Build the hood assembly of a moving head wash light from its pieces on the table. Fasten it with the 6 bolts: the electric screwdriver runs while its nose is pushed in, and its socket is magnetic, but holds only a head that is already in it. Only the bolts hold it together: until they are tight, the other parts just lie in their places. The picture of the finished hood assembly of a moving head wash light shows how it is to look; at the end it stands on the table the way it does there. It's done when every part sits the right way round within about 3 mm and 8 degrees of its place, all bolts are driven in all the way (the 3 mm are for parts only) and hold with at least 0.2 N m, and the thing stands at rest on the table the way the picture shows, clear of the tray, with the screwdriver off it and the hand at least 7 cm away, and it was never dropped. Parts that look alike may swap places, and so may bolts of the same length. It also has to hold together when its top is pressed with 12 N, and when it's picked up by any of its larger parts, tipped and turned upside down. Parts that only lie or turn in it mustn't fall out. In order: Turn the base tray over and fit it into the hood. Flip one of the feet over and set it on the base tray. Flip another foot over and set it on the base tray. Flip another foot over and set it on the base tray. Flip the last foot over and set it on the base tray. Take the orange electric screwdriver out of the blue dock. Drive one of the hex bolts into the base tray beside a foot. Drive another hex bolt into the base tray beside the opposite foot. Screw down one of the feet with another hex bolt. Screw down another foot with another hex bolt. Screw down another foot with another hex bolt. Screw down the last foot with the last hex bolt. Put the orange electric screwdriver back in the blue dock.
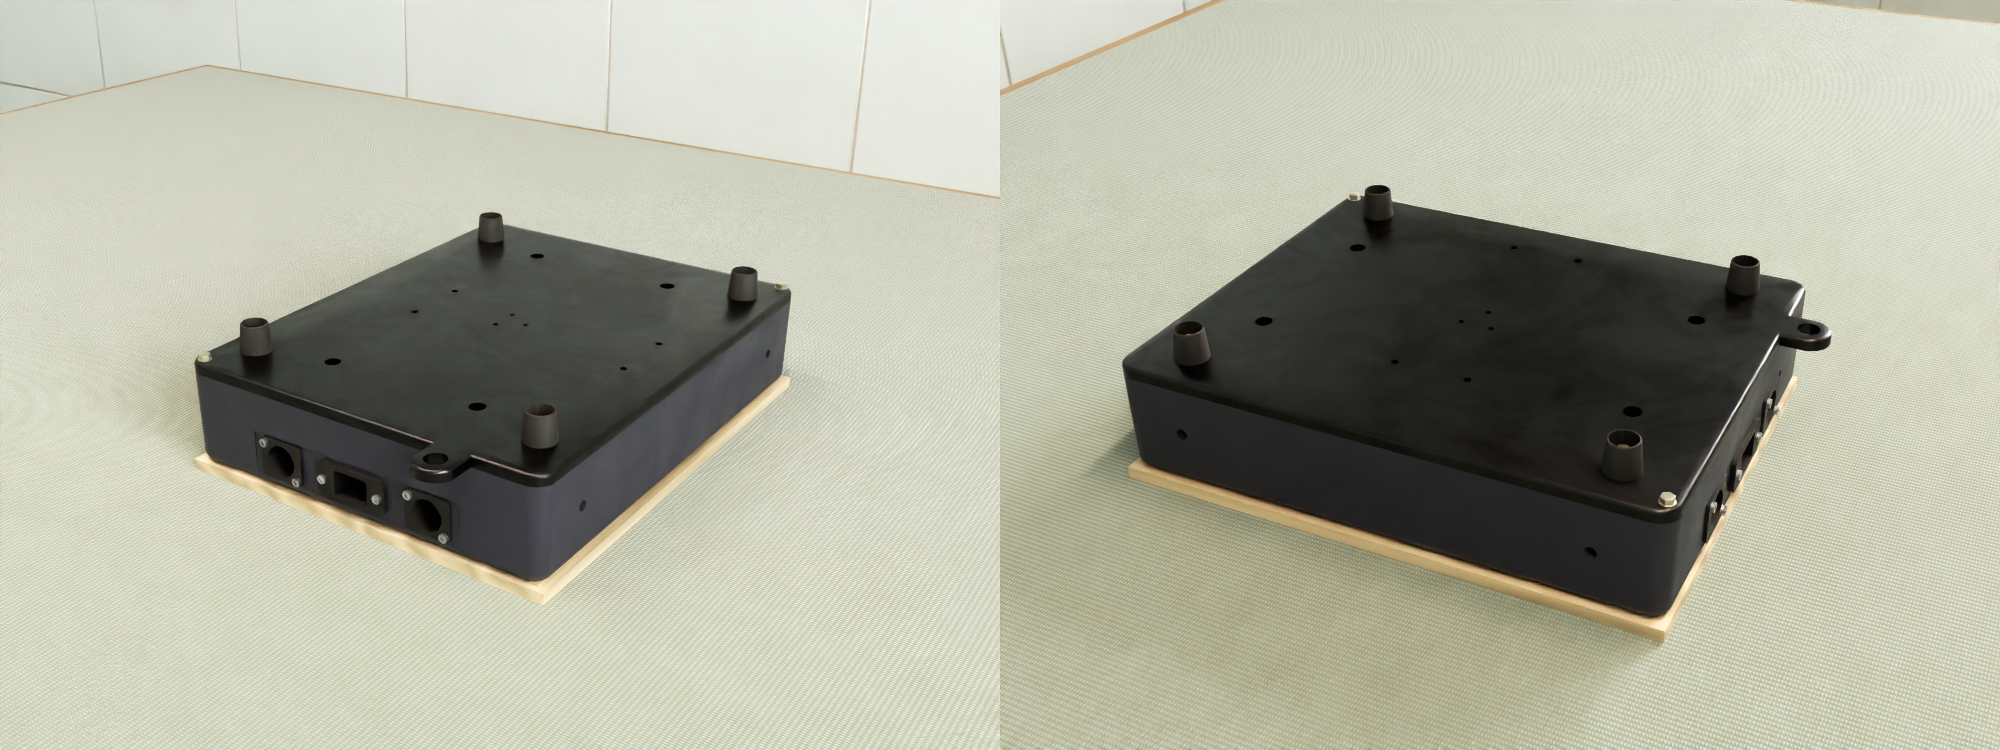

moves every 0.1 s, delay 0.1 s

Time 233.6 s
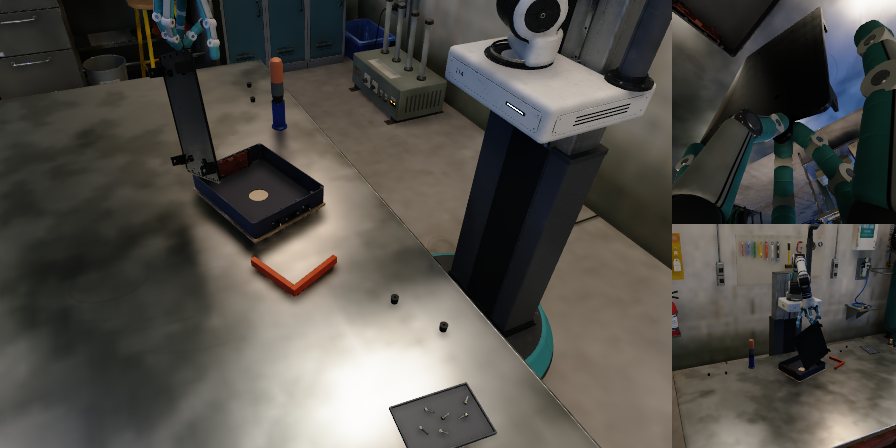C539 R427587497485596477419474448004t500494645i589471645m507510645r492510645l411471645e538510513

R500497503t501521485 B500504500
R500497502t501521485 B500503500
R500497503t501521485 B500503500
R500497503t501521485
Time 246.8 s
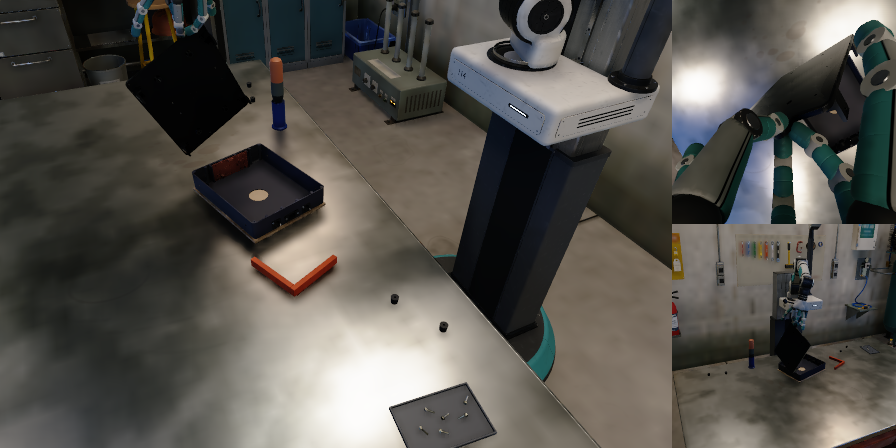C539 R422589522485596522564526428004t500493646i589471645m507509645r492509645l411471645e532517511

hold
Rm499486493
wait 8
Rt500526479
Rm500486493
hold
hold
hold
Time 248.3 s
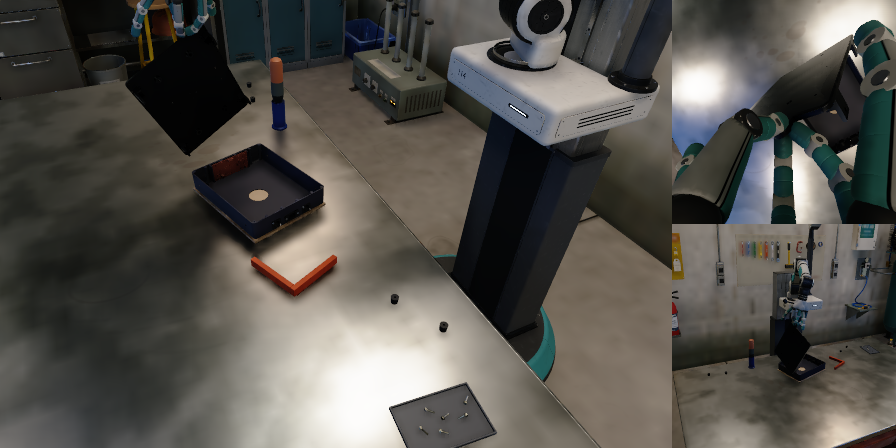C539 R422589522485596522564526428004t500493646i589471645m507509645r492509645l411471645e532517511

hold
hold
Rr501486493
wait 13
Rt500526478
hold
Rt500526479
Rt500525480
hold
hold
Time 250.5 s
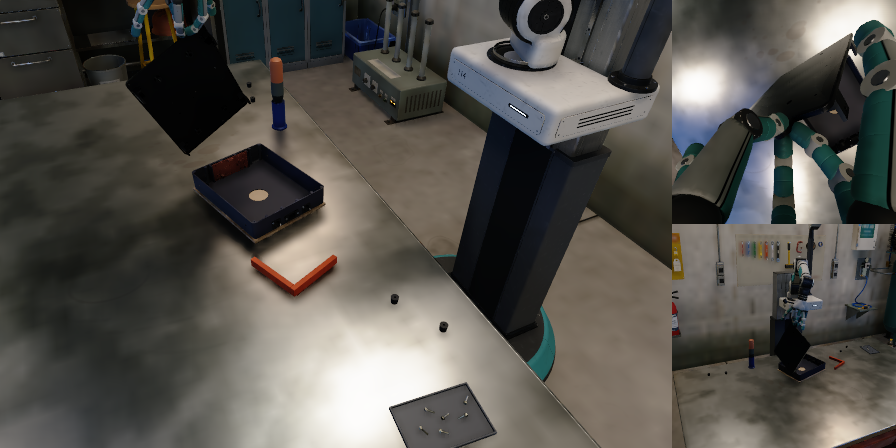C539 R422589522485596522564526428004t500494645i589471645m508510645r492509645l411471645e532517511

hold
hold
hold
hold
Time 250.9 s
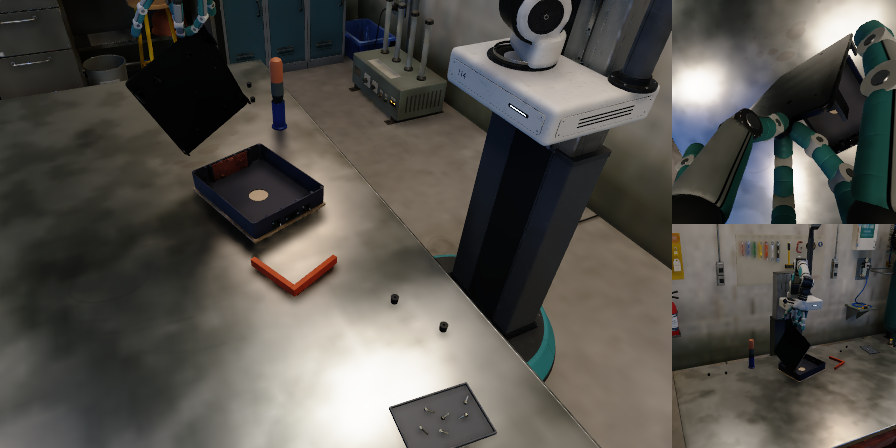C539 R422589522485596522564526428004t500494645i589471645m507510645r492509645l411471645e532517511

hold
hold
hold
Rr500486493
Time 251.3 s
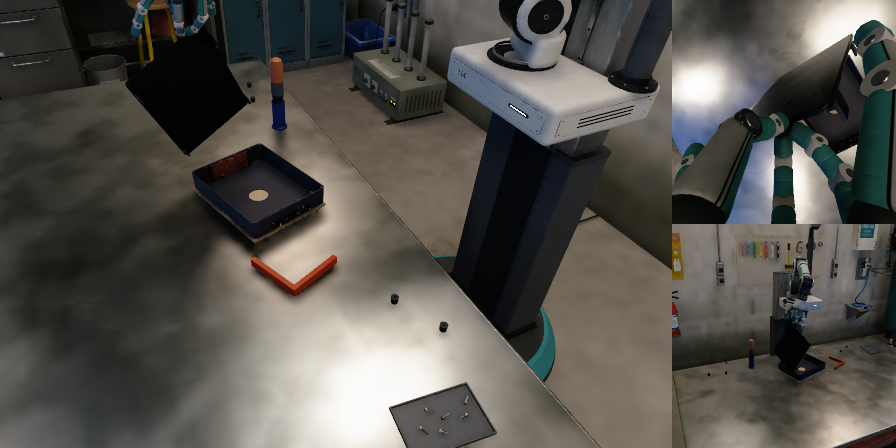C539 R422589522485596522564526428004t500494645i589471645m508510645r492509645l411471645e532517511

hold
hold
hold
Rt500525479
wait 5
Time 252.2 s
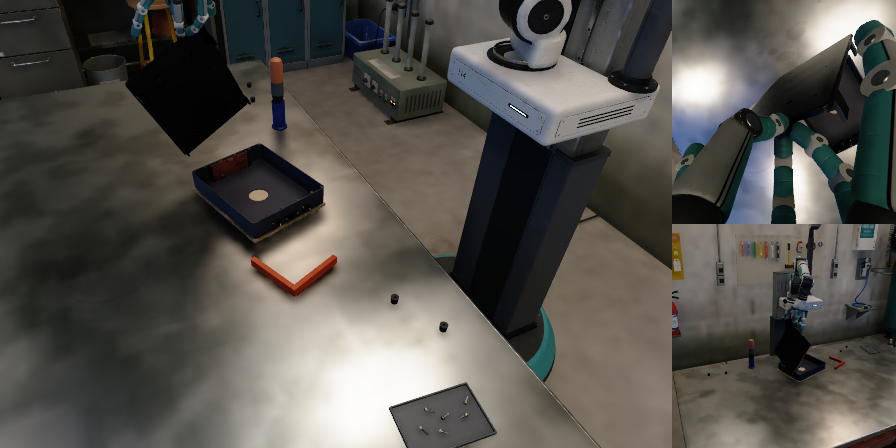C539 R422589522485596522564526428004t500494645i589471645m507510645r492510645l411471645e532517511

Rr501486493
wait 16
Rt499525480
Rt499525480
Rt499525480
Rt499525480
Rt499525480
Rt499525480
Rt499525480
Rt499525480
Rt499525480
Rt499525480
Rt499525480
Rt499525480
Rt499525480
Rt499525480
Rt499525480
Rt499525480
Rt499525480m501485493
Rt499525480
Rt499525480
Rt499525480
Rt499525480m500485493
Rt499525480
hold
Rt499525479
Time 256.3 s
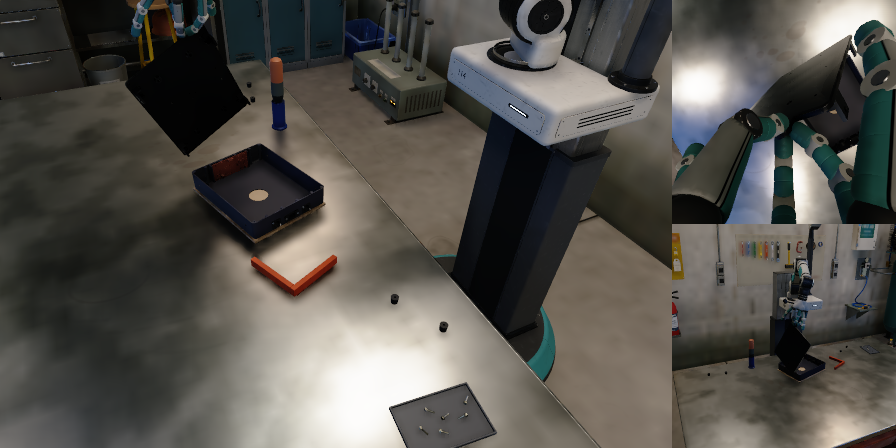C539 R422589522485596522564526428004t500494645i589471645m508510645r492510645l411471645e532517511

Rt499525479
Rt499525479
hold
Rt499525480
Rt499525480
Rt499525480
Rt499525480
Rt499525480m500484492
Rt499525480
Rt499525480
Rt499525480
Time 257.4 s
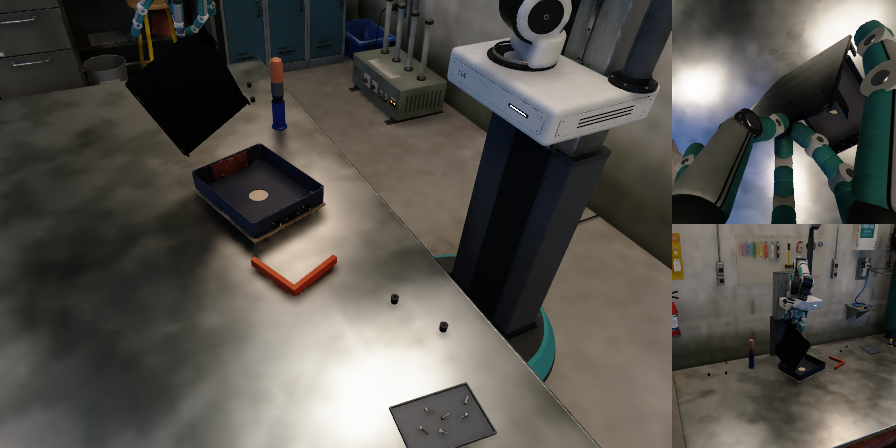C539 R422589522485596522564526428004t500494645i589471645m508510645r492510645l411471645e532517511

Rt499525480
Rt499525480
Rt499525480
Rt499525480
Rt499525480
Rt499525480
Rt499525480m499484492
Rt499525480
Rt499525480
Rt499525480
Rt499525480
Rt499525480
Rt499525480
Rt499525480
Rt499524480
Rt499524480
Rt499525480
Rt499525480
Rt499524480
Rt499524480
Rt499525480
Rt499525480
Rt499524480
Rt499524480
Rt499525480m499484491
Rt499525480
Rt499524480
Rt499524481
Rt499524481
Rt499524480
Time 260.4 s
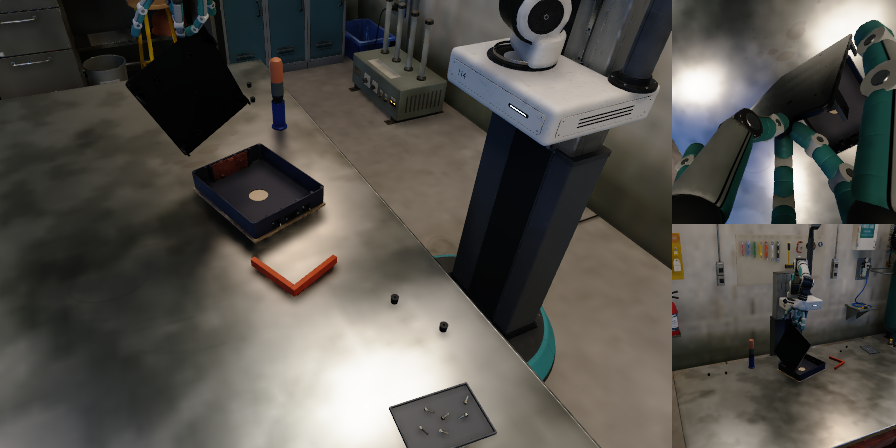C539 R422589522485596522564526428004t500494645i589471645m508510645r492510645l411471645e532517511

Rt499524480
Rt499524480
Rt499524480
Rt499524481
Rt499524481
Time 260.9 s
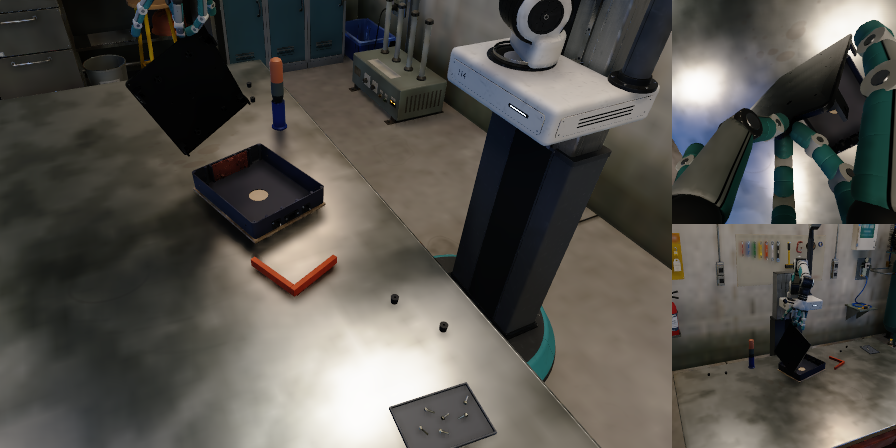C539 R422589522485596522564526428004t500494645i589471645m508510645r492510645l411471645e532517511

Rt499524481
Rt499524481
Rt499524481
Rt499524481
Rt499524481
Rt499524481
Rt499524481
Rt499524481
Rt499524481
Rt499524481m498484491
Rt499524481
Rt499524481
Rt499524481
Rt499524481
Rt499524481
Rt499524481
Rt499524481
Rt499524481
Rt499524481
Rt499524481
Rt499524481r502486493
Rt499524481
Rt499524481
Rt499524481
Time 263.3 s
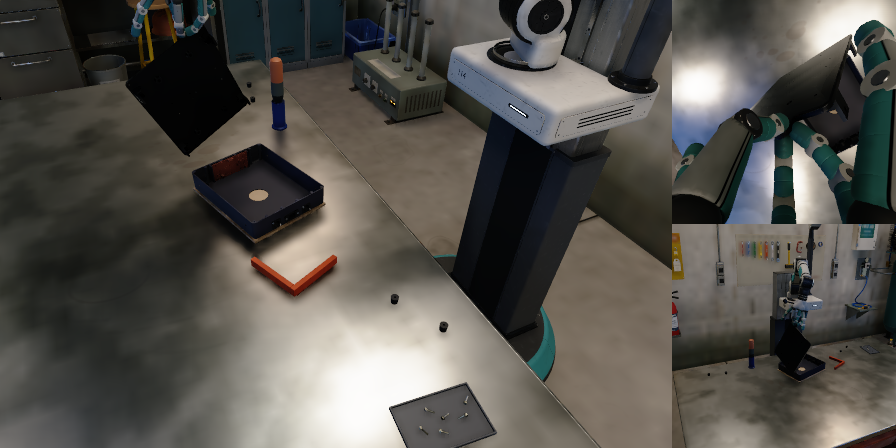C539 R422589522485596522564526428004t500494645i589471645m508510645r492510645l411471645e532517511

Rt499524481
Rt499524481
Rt499524481
Rt499524481
Rt499524481
Rt499524481
Rt499524481
Rt499524481
Rt499524481
Rt499524481
Rt499524481
Rt499524481
Rt499524481
Rt499524481
Rt499524481
Rt499524481
Rt499524481
Rt499524481
Rt499524481
Rt499524481
Rt499524481
Rt499524481
Rt499524481
Rt499524481
Rt499524481
Rt499524481
Rt499524481
Rt499524481
Rt499524481
Rt499524481
Rt499524481
Rt499524481
Rt499524481
Rt499524481
Rt499524481
Rt499524481
Rt499524481
Rt499524481
Rt499524481
Rt499524481r502485492
Rt499524481
Rt499524482m497484491
Rt499523482
Rt499524481
Rt499524481
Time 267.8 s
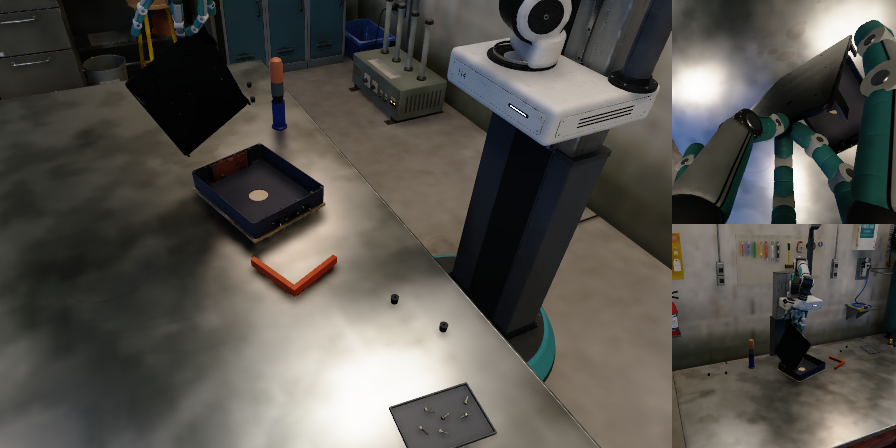C539 R422589522485596522564526428004t500494645i589471645m508510645r492510645l411471645e532517511

Rt499524481
Rt499524481
Rt499524481
Rt499524481
